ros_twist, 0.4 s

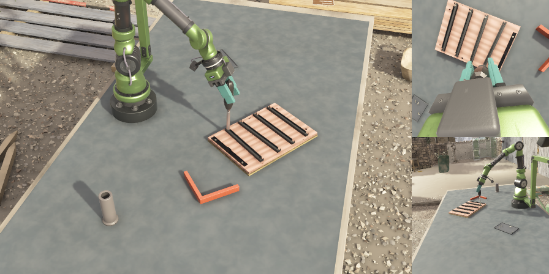R 385 -51 174, 47 -2 -88, -8 -100 -1, 34. Camera 716 -1380 1203, -23 71 -66, 96 29 -2

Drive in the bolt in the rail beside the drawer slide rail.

twist: {linear: {x: -0.005, y: 0.008, z: 0.000}, angular: {x: 0.00, y: 0.00, z: 0.00}}
gripper: {position: 0.000}
